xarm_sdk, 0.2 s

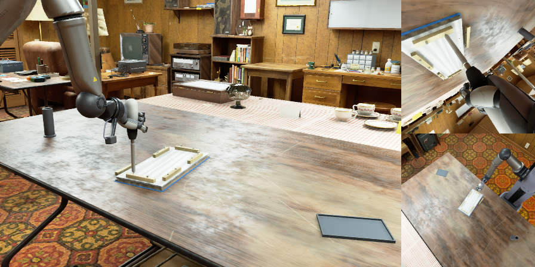R 446 -387 170, 83 -53 -20, 43 81 -39, 0, tips 31 55 85, 17 30 59, 5 28 61, -8 28 59. Base. Camera -295 -1114 438, 77 58 -27, 60 -80 1
arm.set_servo_cartesian([446.5, -386.7, 169.6, -116.7, 64.1, -147.0])
arm.set_gripper_position(0)
arm.move_thumb(31.0, 54.7, 85.4)
arm.move_index(16.5, 29.9, 59.5)
arm.move_middle(4.6, 28.0, 61.3)
arm.move_ring(-7.9, 27.8, 59.4)
base.move(0.0, 0.0, 0.0)

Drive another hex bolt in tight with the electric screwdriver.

arm.set_servo_cartesian([446.8, -386.3, 166.0, -117.1, 64.0, -147.4])
arm.move_thumb(28.0, 59.1, 83.2)
arm.move_index(16.6, 37.9, 45.5)
arm.move_middle(4.3, 36.0, 42.8)
arm.move_ring(-7.7, 33.8, 37.5)
base.move(-0.1, 0.2, 0.0)
